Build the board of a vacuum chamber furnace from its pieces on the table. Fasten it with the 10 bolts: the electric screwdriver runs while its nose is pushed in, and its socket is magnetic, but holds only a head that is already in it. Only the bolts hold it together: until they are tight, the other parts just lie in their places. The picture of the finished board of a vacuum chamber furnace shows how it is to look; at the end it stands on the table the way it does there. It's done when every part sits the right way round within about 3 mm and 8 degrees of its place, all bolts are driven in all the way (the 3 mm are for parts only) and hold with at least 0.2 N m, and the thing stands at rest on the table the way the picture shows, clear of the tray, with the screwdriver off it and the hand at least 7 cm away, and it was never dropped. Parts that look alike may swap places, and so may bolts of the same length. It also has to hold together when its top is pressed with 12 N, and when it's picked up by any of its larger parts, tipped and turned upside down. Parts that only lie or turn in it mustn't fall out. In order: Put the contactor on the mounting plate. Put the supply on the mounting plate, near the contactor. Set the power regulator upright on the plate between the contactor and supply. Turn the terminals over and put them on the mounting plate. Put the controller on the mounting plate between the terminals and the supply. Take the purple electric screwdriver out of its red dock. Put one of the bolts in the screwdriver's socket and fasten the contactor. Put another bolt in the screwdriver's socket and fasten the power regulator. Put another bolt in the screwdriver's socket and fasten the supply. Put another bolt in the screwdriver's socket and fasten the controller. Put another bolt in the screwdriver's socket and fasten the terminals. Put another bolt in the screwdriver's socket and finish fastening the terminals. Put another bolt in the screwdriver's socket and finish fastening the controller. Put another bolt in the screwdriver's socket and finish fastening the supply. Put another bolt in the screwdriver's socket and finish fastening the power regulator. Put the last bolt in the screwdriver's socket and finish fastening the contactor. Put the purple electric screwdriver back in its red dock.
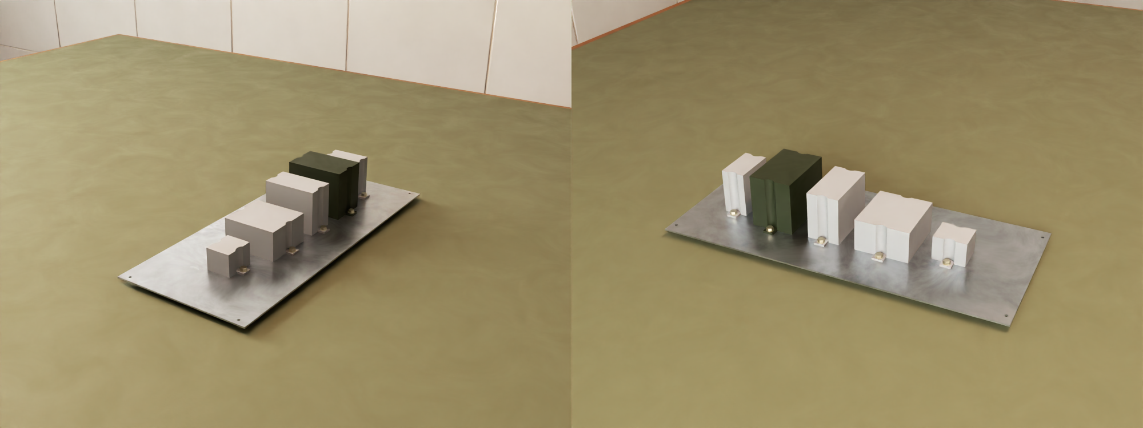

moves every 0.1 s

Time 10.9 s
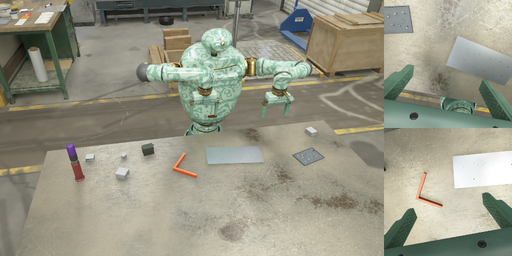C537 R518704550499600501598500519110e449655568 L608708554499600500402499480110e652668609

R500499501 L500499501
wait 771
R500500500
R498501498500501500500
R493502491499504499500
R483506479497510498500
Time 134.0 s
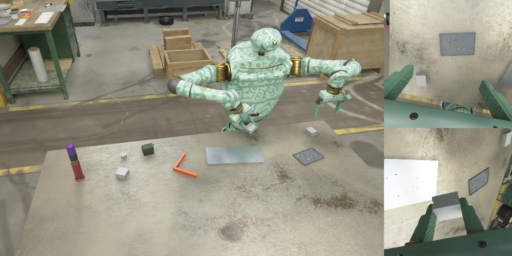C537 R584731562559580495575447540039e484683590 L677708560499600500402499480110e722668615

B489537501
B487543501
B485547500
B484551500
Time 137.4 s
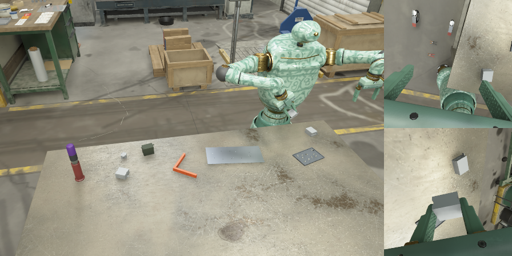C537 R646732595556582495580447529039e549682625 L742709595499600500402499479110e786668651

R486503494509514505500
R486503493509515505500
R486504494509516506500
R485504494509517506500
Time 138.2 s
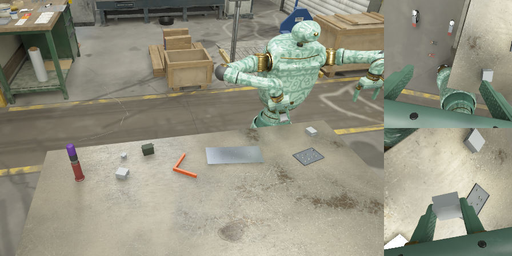C537 R634735590541591494588458477039e547682626 L742709595499600500402499479110e786668651

R486504495507517505500
R486503495507517505500
R486502495506517505500
R486502496505517505500
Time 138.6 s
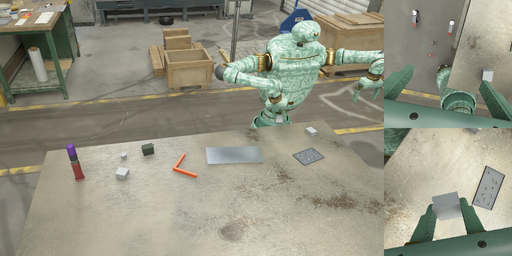C537 R628737588534594494581468451039e547681627 L742709595499600500402499479110e786668651

R486503496505517505500e500495500
R485503495505518505500
R486503494505518505500
R486502494504517505500
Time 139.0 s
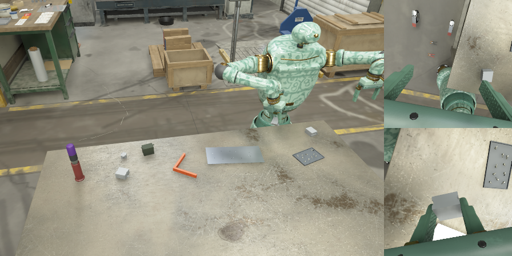C537 R622738586525597494567478430039e547680627 L742708595499600500402499479110e786669651

R485503495504517505500
R485503494503518505500
R486504495503518505500
R486503496503518505500
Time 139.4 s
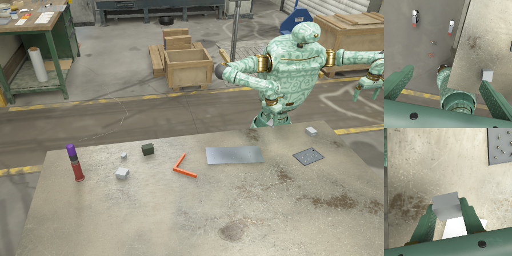C537 R616740584517598493548486413039e547680627 L742709595499600500402499479110e786669651

R486502496502518505500
R485502495502518505500
R485503494501518505500
R485503494501518505500
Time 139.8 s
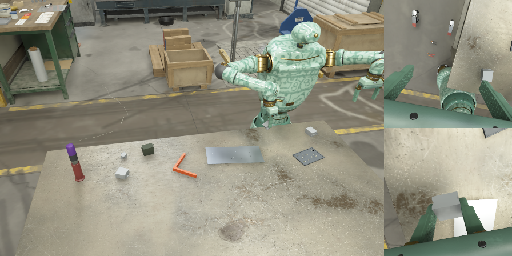C537 R610741582508599492524490403039e547680627 L742709595499600500402499479110e786669651

R485503495501518505500
R485503495500518505500
R485502495500518505500
R485502494499518505500
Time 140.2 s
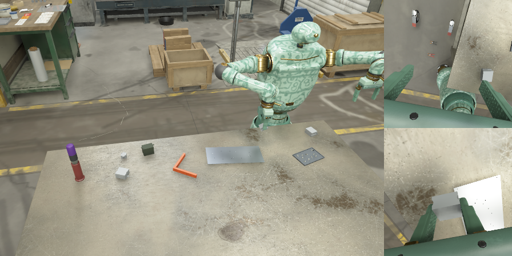C537 R603742579499600492498492400039e547680627 L742709595499600500402499479110e786669651

R485502494499518505500
R486502495499518505500
R486502495498518505500e502497499
R486503494497518505500
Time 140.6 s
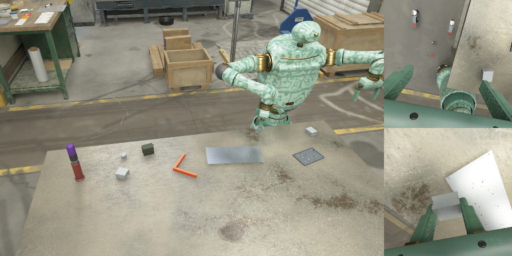C537 R598743577490599491472489405039e548680626 L742708595499600500402499479110e786668651

R486503495497518504500
R486505495497518504500
R487503494497518505500
R486502495496518505500
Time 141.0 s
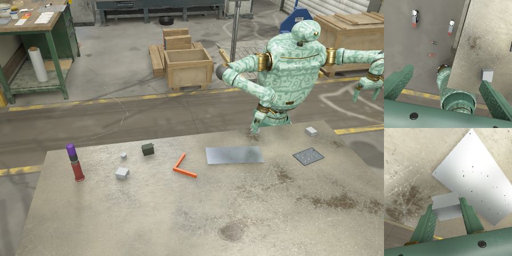C537 R592745574481598491449482416039e548680625 L742709595499600500402499479110e786668651

R486501495496517505500
R485502495496517505500
R485502494495518505500
R485502495494517505500
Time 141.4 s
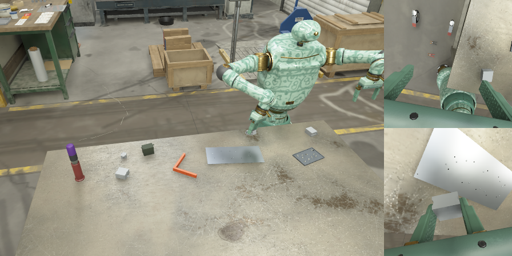C537 R586746572472596491431473433039e549681624 L742709595499600500402499479110e786668651

R486502495494517504500
R486502495494517504500
R486501495494517505500
R485501495493517505500
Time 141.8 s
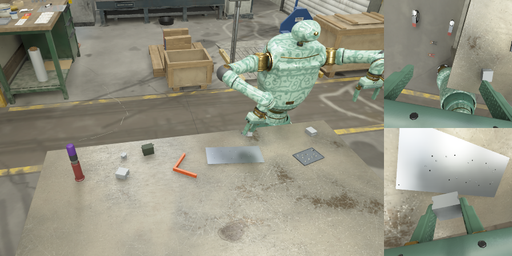C537 R580747570464593491419463455039e550682624 L742709595499600500402499479110e786668651

R485501495493517505500
R485502496492517505500
R486502496492516505500
R486502495492516504500
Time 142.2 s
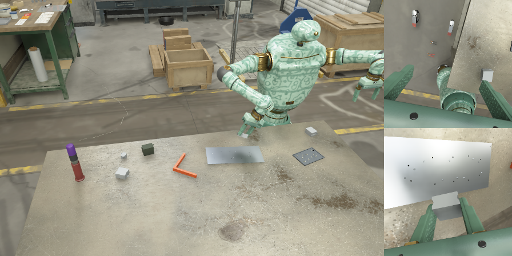C537 R574749567455589490413454480039e550683623 L742709595499600500402499479110e786668651

R486502494491516504500
R486502494491516505500
R486502494491516505500
R486502494490516505500
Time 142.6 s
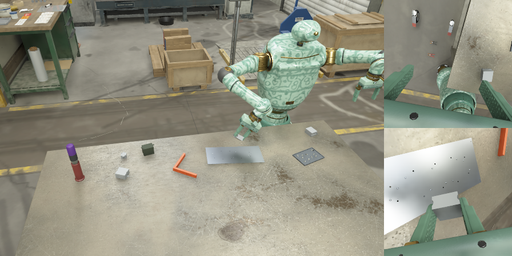C537 R568750565447584491415448508039e551684622 L742709595499600500402499479110e786668651

R485501494490515505500
R486501494490514505500e503500496
R486502494489515504500
R487501494489515505500
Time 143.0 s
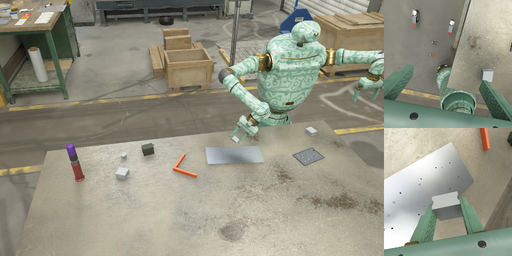C537 R562751562440579491423446534039e552685621 L742709595499600500402499479110e786668651

R486501495489514505500e504500496
R486502495488513505500
R486502495488514504500
R486502495488514504500e504501496
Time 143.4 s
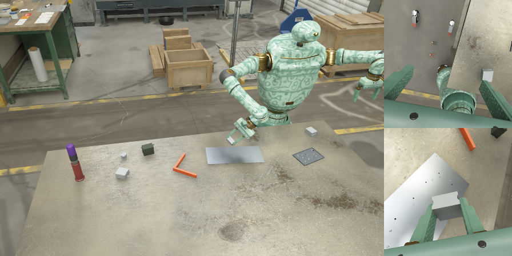C537 R556752559433573491437449558039e553686619 L742709595499600500402499479110e786668651

R486501495488513505500
R486501495487513505500e505498495
R486502495487513505500
R486501494486512505500
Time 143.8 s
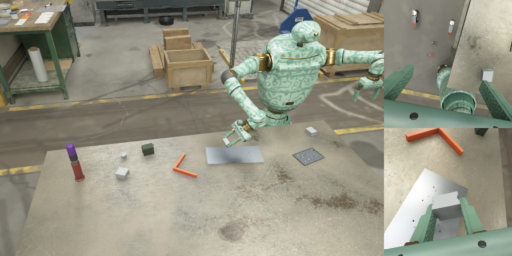C537 R550753557426567492453457577039e555686617 L742709595499600500402499479110e786668651

R486501495486512505500
R485500495486512504500
R485500495486511504500
R486501495486511505500
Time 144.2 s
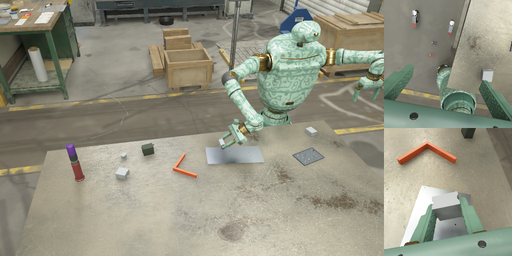C537 R544754554420560492470472591039e556688616 L742709595499600500402499479110e786668651

R486501495486511505500
R487502495485511505500
R486502495485510505500
R487503495486509505500
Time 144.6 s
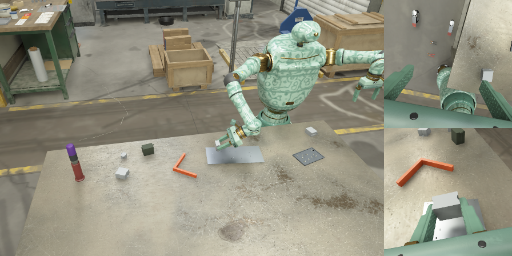C537 R538755551415552493486491599039e559689614 L742709595499600500402499479110e786668651

R490507497489507504500
R494512498492505502500
R496517499495502501500
R497518501
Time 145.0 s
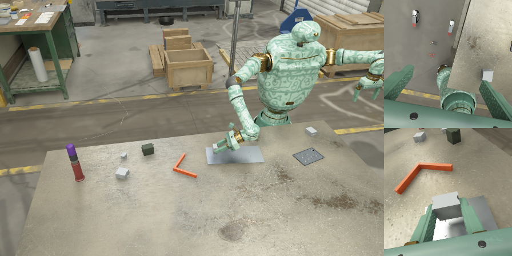C537 R535761551413549493493501600039e562693612 L742709595499600500402499479110e786668651

R499512501
R500504501500500500500
hold
hold
R500499500
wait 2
